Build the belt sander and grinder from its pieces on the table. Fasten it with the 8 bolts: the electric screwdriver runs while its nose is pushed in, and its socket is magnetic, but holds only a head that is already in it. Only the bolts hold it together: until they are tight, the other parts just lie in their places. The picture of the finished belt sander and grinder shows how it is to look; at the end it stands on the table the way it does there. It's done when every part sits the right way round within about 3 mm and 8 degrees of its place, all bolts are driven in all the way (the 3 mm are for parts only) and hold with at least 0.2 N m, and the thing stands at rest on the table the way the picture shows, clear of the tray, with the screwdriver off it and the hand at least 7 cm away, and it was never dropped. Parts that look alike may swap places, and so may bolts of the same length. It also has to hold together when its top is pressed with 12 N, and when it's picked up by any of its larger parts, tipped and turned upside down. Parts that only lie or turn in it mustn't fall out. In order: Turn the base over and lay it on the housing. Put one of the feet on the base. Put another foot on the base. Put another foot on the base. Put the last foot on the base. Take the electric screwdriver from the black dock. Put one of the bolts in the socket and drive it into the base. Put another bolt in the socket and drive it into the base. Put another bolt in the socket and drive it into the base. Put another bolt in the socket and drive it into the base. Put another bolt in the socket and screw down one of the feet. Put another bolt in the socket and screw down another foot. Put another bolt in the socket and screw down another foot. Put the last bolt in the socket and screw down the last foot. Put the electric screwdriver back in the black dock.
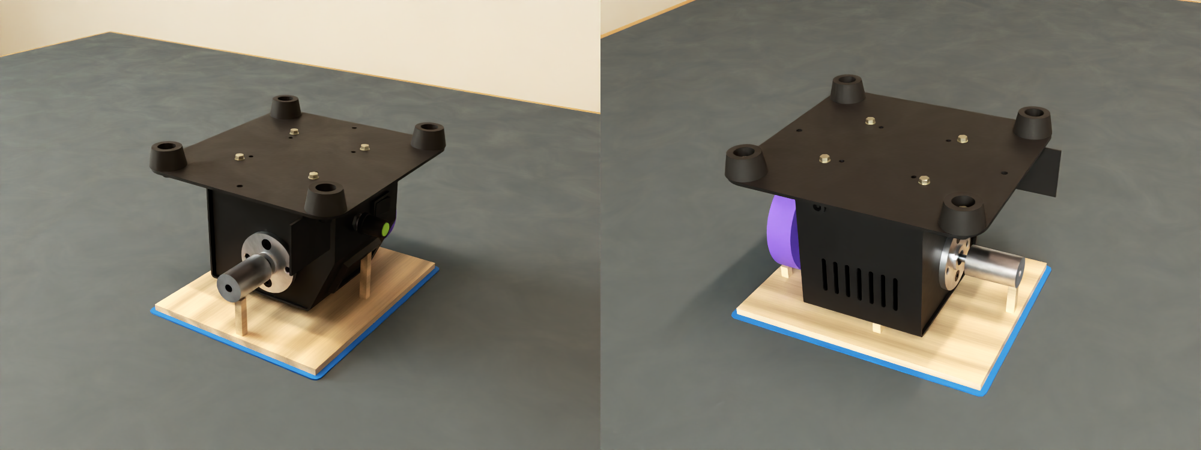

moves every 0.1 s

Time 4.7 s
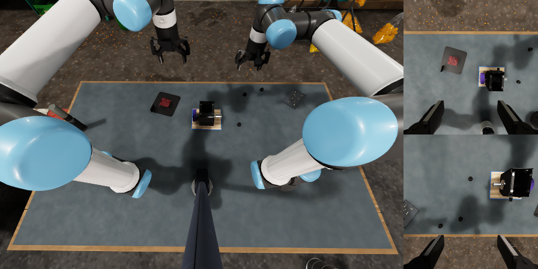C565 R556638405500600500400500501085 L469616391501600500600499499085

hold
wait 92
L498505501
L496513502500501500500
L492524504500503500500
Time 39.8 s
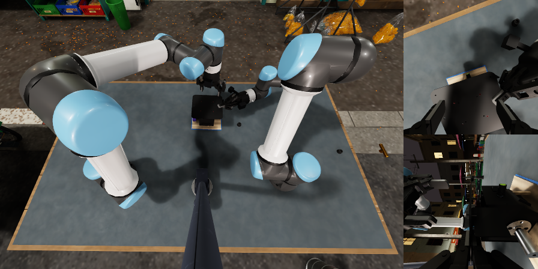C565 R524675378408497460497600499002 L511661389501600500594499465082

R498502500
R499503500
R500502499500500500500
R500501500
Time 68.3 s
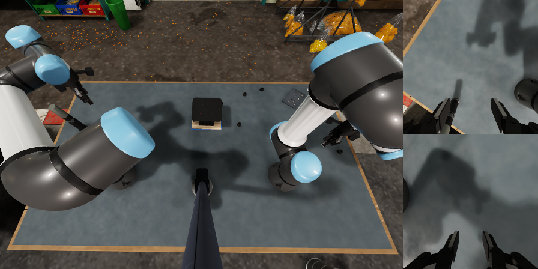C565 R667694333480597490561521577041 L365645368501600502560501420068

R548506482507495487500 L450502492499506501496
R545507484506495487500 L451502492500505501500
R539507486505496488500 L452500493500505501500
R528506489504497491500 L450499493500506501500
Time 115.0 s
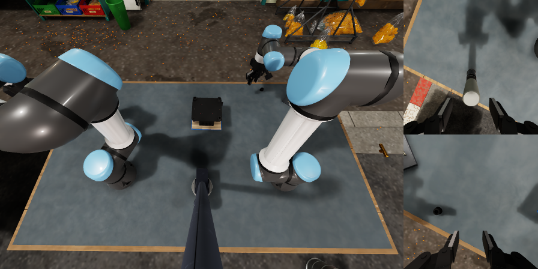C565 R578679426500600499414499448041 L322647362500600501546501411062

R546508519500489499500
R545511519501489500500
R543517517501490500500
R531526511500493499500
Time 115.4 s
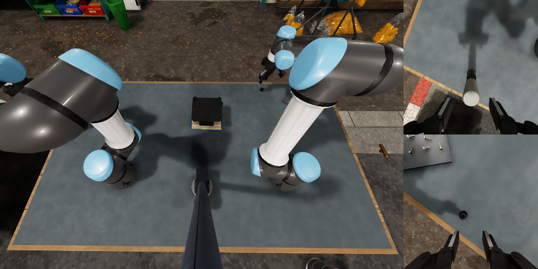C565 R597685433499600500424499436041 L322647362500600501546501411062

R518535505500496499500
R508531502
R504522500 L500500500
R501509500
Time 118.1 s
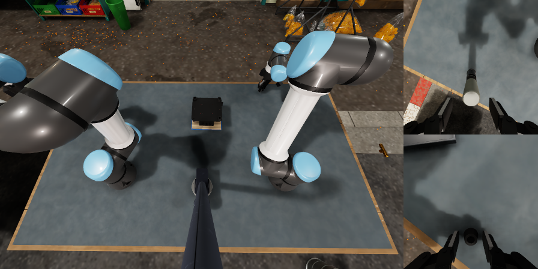C565 R601705435500600500426500433041 L322647362500600501546501411062

R500500500500500500460
hold
hold
hold
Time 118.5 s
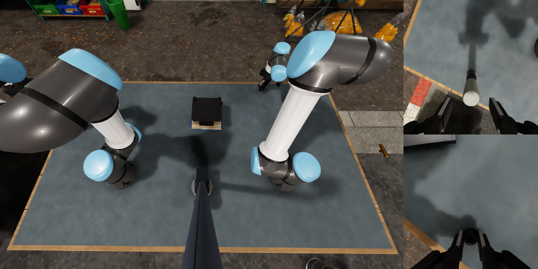C565 R601705435500600500426500433023 L322647362500600501546501411062

R500500500
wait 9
R500499500
R500492501
R500483501
R498472499
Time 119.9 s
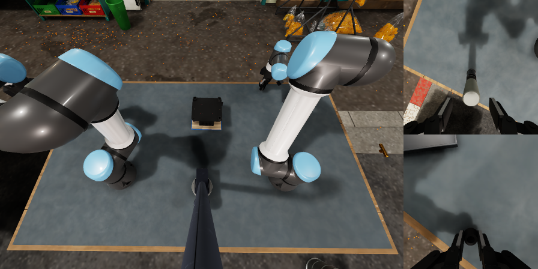C565 R601701435500600500426500433023 L322647362500600501546501411062

R493464495500499500500
R486459491499498500500
R481457488499497500500
R478456486499497500500
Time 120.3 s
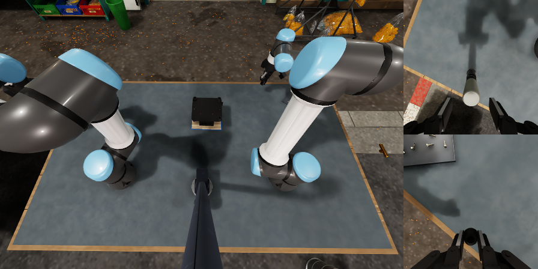C565 R595684431500600500427500431023 L322647362500600501546501411062

R476457484499496500500
R472463481499496500500
R467471477499495501500
R463483474499494501500
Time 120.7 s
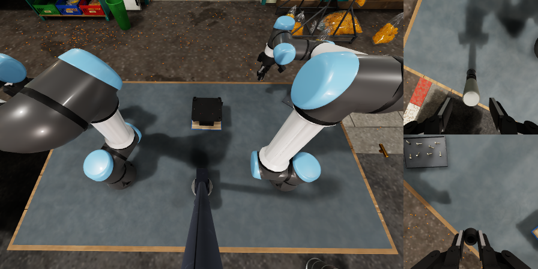C565 R583668423500600500432500427023 L322647362500600501546501411062

R460491472500494500500
R458498472500494500500
R456500472500493501500
R457501473499493501500
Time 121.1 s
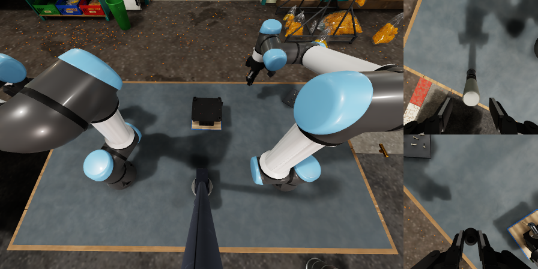C565 R565666411500600500439500420023 L322647362500600501546501411062

R457501473499493500500
R458501472500494500500
R459500473500494501500
R459499474500493501500
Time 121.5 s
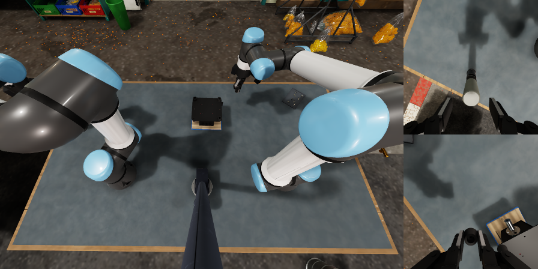C565 R547666399501600500447501415023 L322647362500600501546501411062

R459499474499493501500
R458499473499494501500
R458499473500494501500
R457499472500493501500
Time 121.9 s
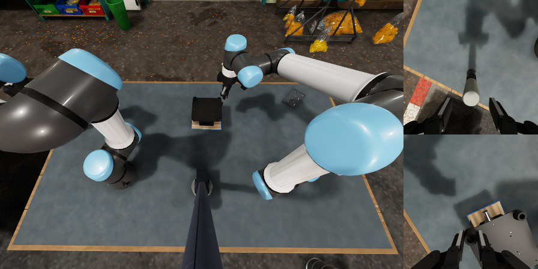C565 R529666387501600500456500410023 L322647362500600501546501411062

R457499470500493501500
R457500471499494500500
R456500472499494500500
R457501473500493501500
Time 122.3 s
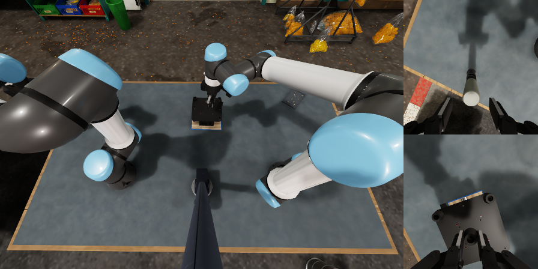C565 R510665375501600500465500406023 L322647362500600501546501411062

R458503472500493501500
R460506474499494501500
R463509477499495501500
R473513484500496501500
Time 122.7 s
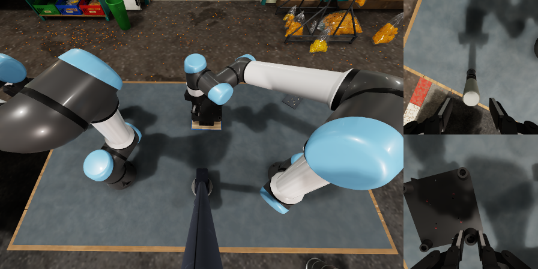C565 R492668363501600500474500403023 L322647362500600501546501411062

R484516491
R493517497500499501500
R498514500
R501508501
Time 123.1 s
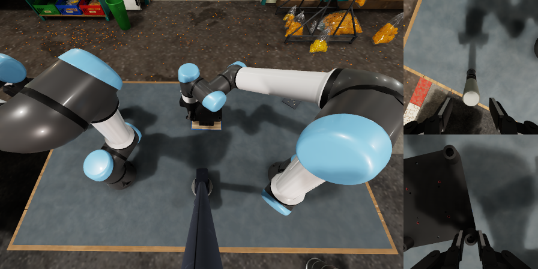C565 R488674361501600500476500403023 L322647362500600501546501411062

hold
R500500500
hold
hold
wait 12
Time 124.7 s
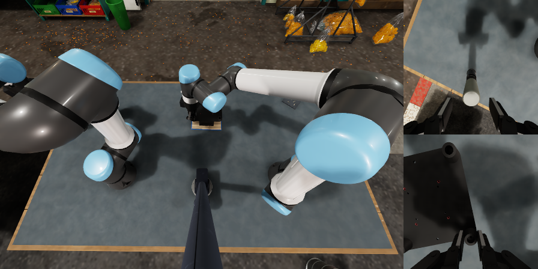C565 R488675361500600500476500403023 L322647362500600501546501411062

R501502501
R502505501
hold
hold
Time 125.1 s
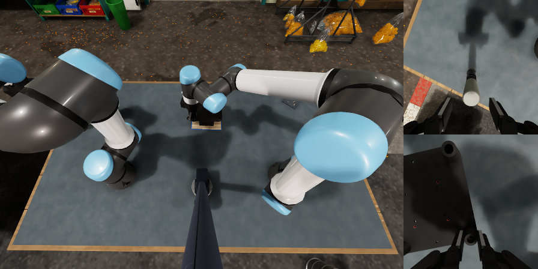C565 R489676361500600500476500403023 L322647362500600501546501411062

R500500501
R501501501
hold
R500501500
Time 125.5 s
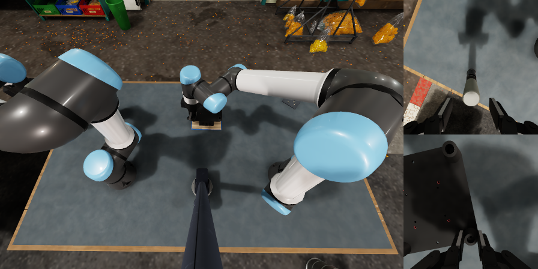C565 R489677362500600500476500403023 L322647362500600501546501411062

R500501500
hold
R500501500
R500502500
R500500500
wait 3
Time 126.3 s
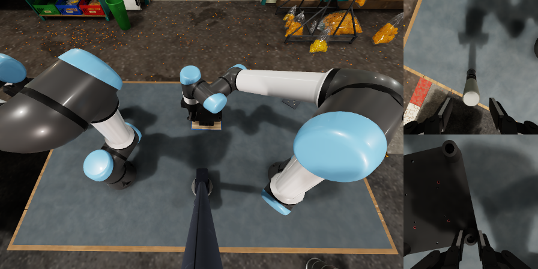C565 R489677362500600500476500403023 L322647362500600501546501411062

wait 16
R500499500
hold
R500499500
R499499500
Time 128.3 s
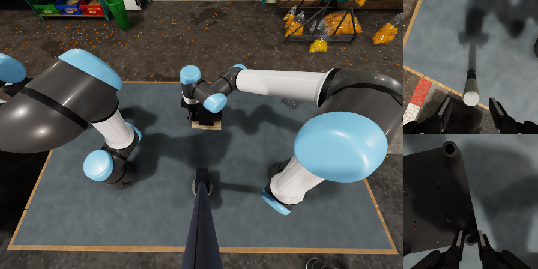C565 R489677362500600500476500403023 L322647362500600501546501411062

hold
hold
R500501499
hold
R500501500
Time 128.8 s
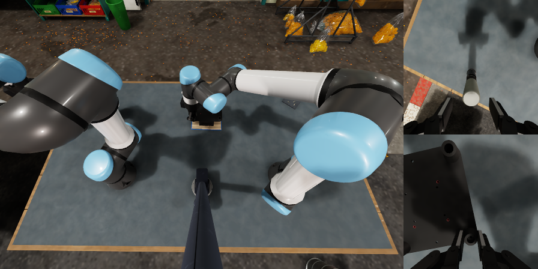C565 R489677361500600500476500403023 L322647362500600501546501411062

hold
R500501500
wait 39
R500500500500500500514
R500500500500500500513
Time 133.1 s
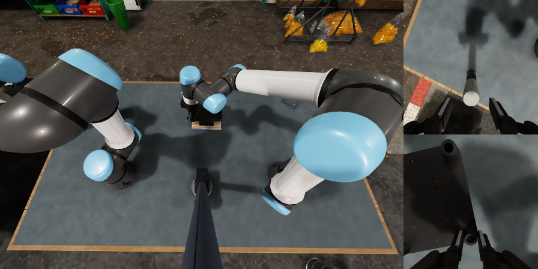C565 R488677362500600500476500403037 L322647362500600501546501411062

hold
hold
R500499500
R500491500
